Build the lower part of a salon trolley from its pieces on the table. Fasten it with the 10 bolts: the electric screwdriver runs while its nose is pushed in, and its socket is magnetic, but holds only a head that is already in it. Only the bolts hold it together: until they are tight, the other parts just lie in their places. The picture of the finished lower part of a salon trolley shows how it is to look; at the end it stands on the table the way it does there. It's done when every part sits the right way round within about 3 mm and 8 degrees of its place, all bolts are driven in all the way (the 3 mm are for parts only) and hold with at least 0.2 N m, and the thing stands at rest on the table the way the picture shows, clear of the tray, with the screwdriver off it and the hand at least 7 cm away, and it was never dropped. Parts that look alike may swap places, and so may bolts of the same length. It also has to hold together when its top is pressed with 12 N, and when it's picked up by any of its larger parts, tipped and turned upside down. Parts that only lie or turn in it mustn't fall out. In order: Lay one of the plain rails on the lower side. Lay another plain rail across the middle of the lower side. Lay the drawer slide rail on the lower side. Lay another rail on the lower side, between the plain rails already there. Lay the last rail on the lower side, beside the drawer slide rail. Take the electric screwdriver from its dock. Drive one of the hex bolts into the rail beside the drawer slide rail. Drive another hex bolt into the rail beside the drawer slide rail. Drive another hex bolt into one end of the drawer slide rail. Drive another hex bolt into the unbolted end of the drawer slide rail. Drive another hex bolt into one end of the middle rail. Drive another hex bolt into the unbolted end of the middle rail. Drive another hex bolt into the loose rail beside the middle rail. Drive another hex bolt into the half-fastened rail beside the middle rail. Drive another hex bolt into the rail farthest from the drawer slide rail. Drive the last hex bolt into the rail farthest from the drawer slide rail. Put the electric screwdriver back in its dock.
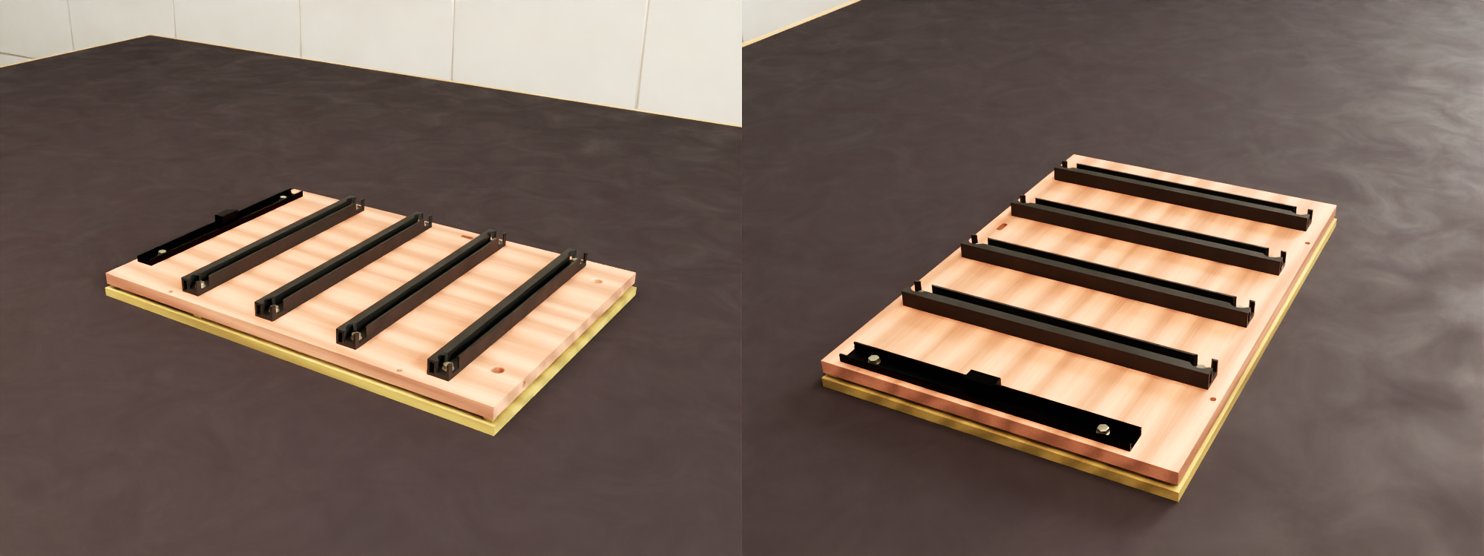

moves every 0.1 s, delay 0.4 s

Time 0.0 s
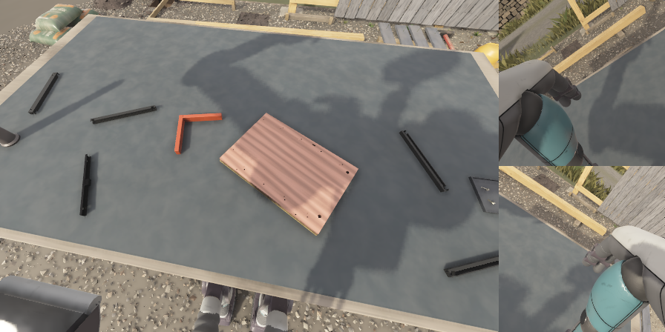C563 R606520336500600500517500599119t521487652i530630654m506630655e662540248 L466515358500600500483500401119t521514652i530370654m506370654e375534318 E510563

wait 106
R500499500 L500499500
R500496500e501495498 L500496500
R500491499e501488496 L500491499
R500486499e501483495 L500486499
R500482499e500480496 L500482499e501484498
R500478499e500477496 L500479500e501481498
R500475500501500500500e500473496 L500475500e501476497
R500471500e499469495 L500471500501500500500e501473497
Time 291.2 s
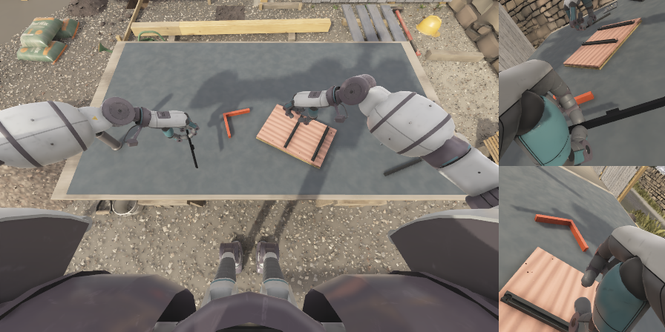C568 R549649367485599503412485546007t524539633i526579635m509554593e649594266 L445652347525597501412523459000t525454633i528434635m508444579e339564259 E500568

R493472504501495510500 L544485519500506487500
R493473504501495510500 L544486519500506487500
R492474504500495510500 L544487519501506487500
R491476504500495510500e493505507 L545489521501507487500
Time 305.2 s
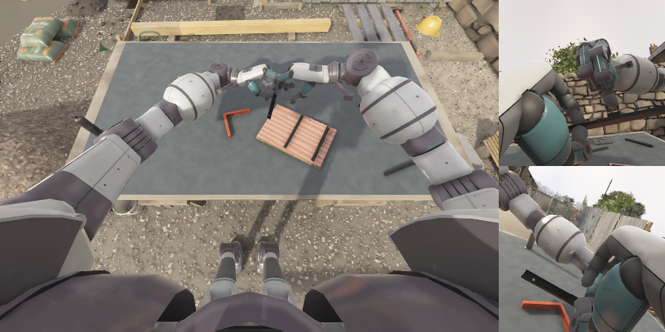C568 R530624371444583498419446525007t524539633i526579635m509554593e637604273 L529633383578548459441578479000t525453633i528434635m508444579e416607311 E500568

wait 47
R499501500
R498502501500501500500
R495505501500503500500e502499499
R493507501500505499500
R492509500500505499500
R491510500500504500500 L500499500
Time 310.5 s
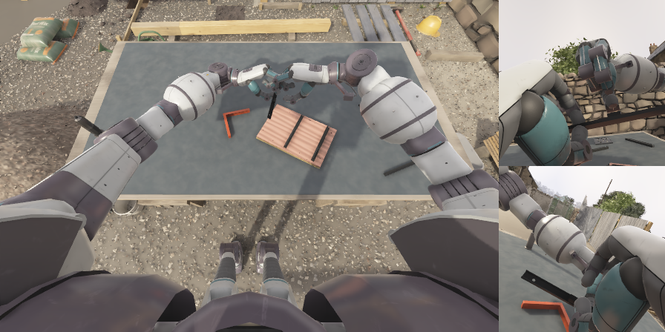C568 R530624371444583498419446525007t524539633i526579635m509554593e637604273 L529633383578548460441578479000t525453633i528434635m508444579e416607311 E500568

R491511500500503500500
R493509501 L500500500499500500500
R495506501
R497504500
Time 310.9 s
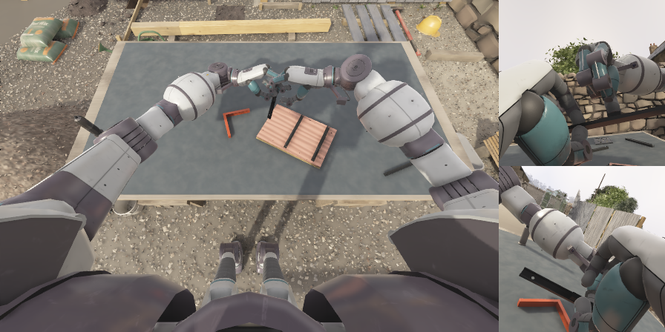C568 R527627372445584501420447530007t524539633i526579635m509554593e637604272 L529633383578548460441578479000t525453633i528434635m508444579e416607311 E500568

R498502500 L500500500
hold
Rt500502500i500498500
Rt500505500i500495500
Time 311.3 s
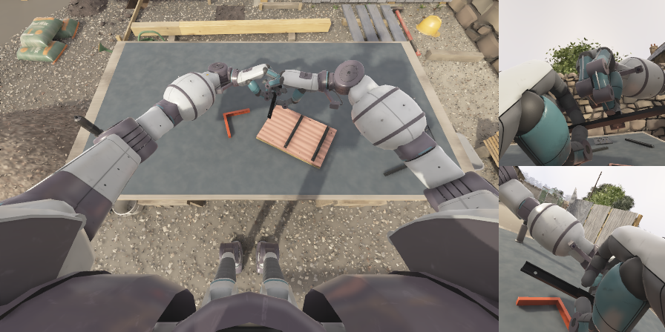C568 R524631372445584502421447531007t524539633i526579635m509554593e635606272 L529633383578548459441578479000t525453633i528434635m508444579e416607311 E500568

hold
Ri501495500
Rt500503500i501495500
Ri501495500
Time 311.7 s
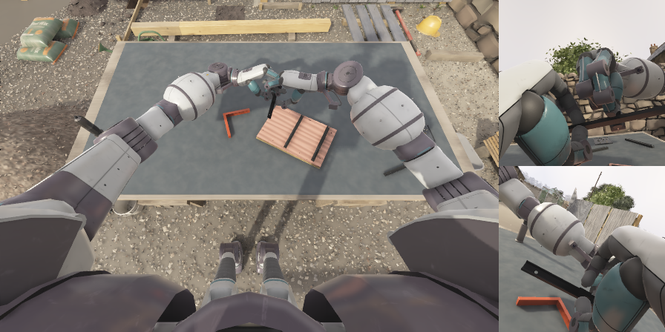C568 R524631372445584503421447531004t524541633i526577636m509554593e635607272 L529633383578548459441578479000t525453633i528434635m508444579e416607311 E500568

Rt500499499i500499499
Rt500501498i500498498m500500499
Rt500504497i500497497m500499496
Rt501504498
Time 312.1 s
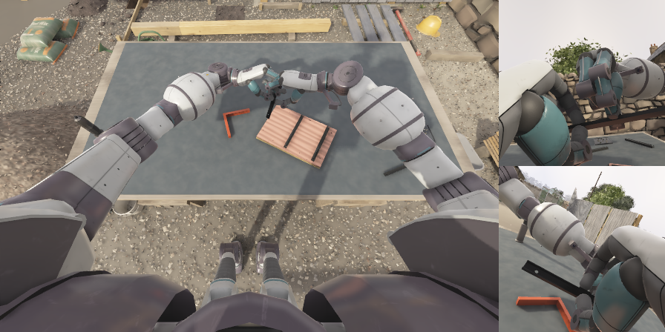C568 R524631372445584503421447531000t524543634i527571636m509554593e635607272 L529633383578548459441578479000t524453633i528434635m508444579e416607311 E500568

Rt501505498i501496498m500500496
Rm500500496
Rm500500496
Rm500500496
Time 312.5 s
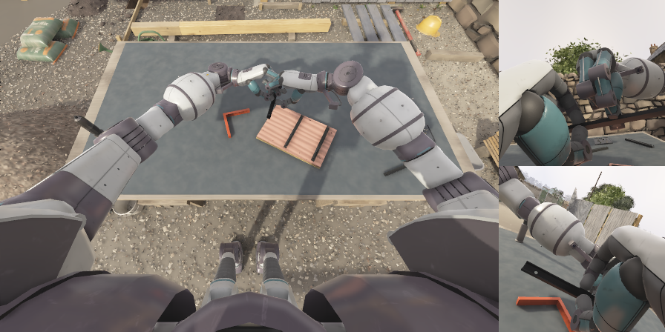C568 R524631372445584503421447531000t524542633i527571635m509554590e635607272 L529633383578548459441578479000t525453633i528434635m508444579e416607311 E500568

Rm500500496
Rm500500496
Rm500500496
Rm500501497
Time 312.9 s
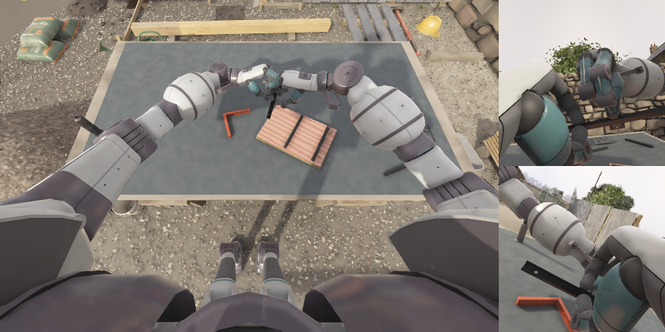C568 R524631372445584503421447531000t524543633i527571635m509554585e635607272 L529633383578548459441578479000t525453633i528434635m508444579e416607311 E500568

hold
Rm500502499
Rm500501499
hold
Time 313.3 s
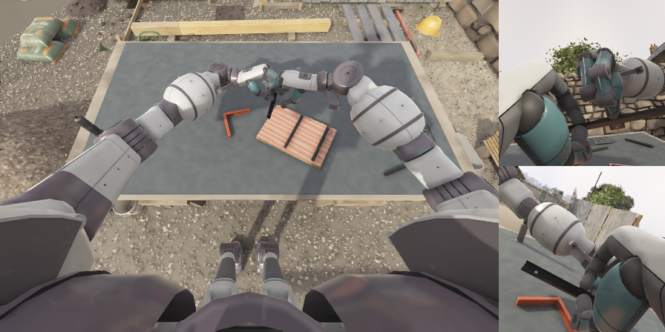C568 R524631372445584503421447531000t524543633i527571635m509554580e635607272 L529633383578548459441578479000t525453633i528434635m508444579e416607311 E500568

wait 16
Lt501498499i500502499
Lt500499500i500501500
Lt500501500i500499500
hold
Lt500501500i500499500
Lt501501500i500498500
Lt500505500i499495500
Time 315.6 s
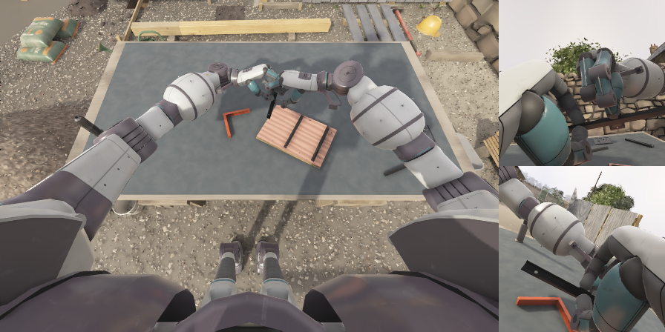C568 R524631372445584503421447531001t524543633i527571635m509556579e635607272 L529633383578548459441578479000t524454634i528433635m508444579e416607311 E500568

Lt500509500i498488500m500501506
Li498488500m500500507
Lt500504500i499493500m500500507
Lm500500507
Li500501500m500501506
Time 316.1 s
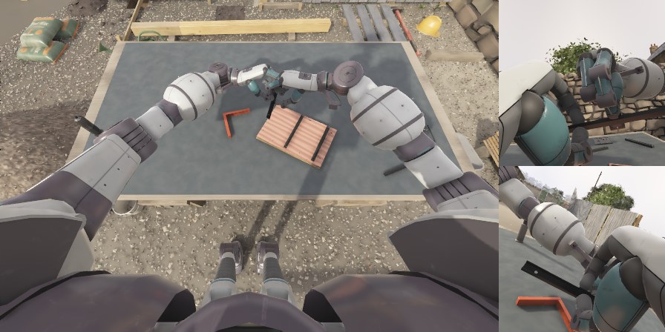C568 R524631372445584503421447531001t524543633i527571635m509556579e635607272 L529633383578548459441578478001t524458634i527429635m508444579e416607311 E500568

L499499500m500501505
L497498501m500500502
L495497503m500500501
L493496504m500500501
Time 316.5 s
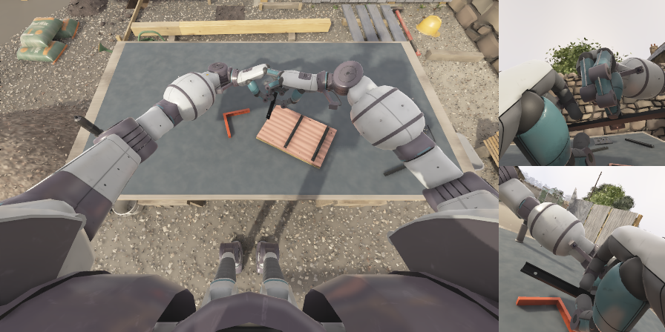C568 R524631372445584503421447531001t524543633i527571635m509556579e635607272 L529633383578548459441578478011t524464634i526419635m508445589e416607311 E500568

L491495505
L488493507
L488492507
L488493506
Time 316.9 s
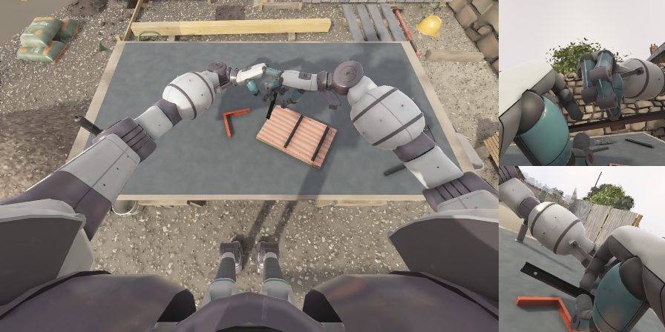C568 R524631372445584503421447531001t524543633i527571635m509556579e635607272 L528632384578548459441578479010t524464634i526420635m508445592e415606311 E500568

L491496505
hold
hold
hold
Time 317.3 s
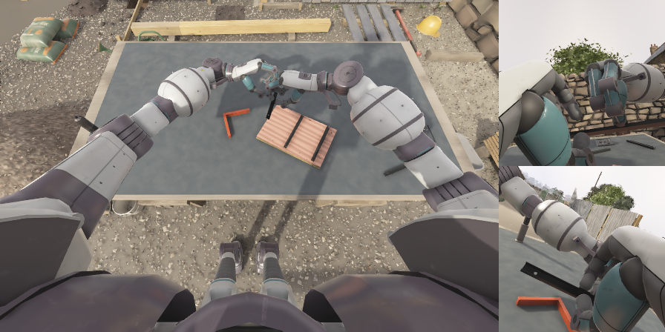C568 R524631372445584503421447531001t524543633i527571635m509556579e635607272 L523630386578548459441578479010t524464634i526420635m508446593e413604312 E500568

hold
hold
hold
hold
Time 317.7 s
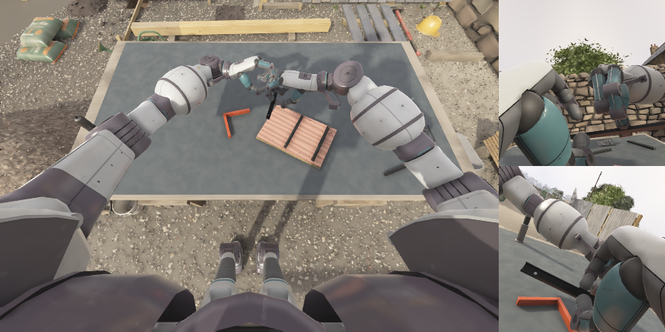C568 R524631372445584503421447531001t524543633i527571635m509556579e635607272 L521629387578548459441578478010t524464634i526420635m508446593e412604312 E500568

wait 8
R501499500 L498499500
R502498500 L494497501501499501500
R503496500 L485494501502499504500
R503494500 L476492500502498507500
R504493500 L466491499503497510500
R505493500500500499500 L458492498504496513500
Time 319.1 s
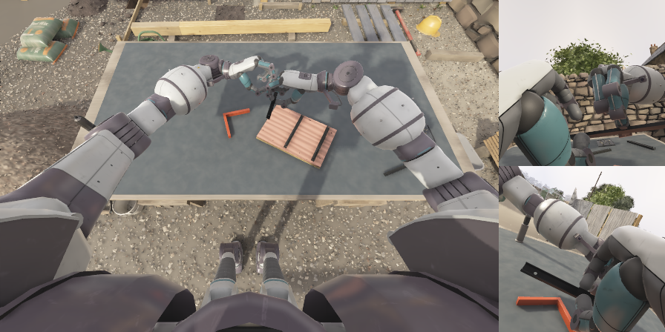C568 R524631372445584503421447531001t524543633i527571635m509556579e635607272 L521628387578548459441578478010t524464634i526420635m508446593e412604312 E500568

R504496502500501496500 L453491500505495515500
R503502505499503492500 L451490501505495516500
R500510508498505489500 L451490500505495516500
R498517509498506487500 L452490498505495516500
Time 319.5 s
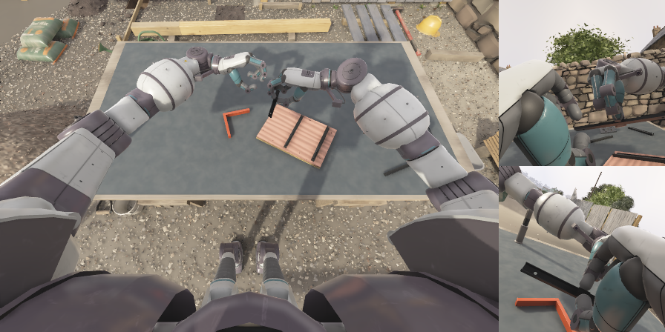C568 R526628372446584503421448531001t524543633i527571635m509556579e637605271 L507625387571561465431569479010t524464634i526420635m508446593e396596309 E500568

R497524510498506485500 L454492497505495516500
R496529511498506484500 L456493498505495516500
R496532512498506484500 L456492499505496516500
R497536511498507484500 L456493498505496516500
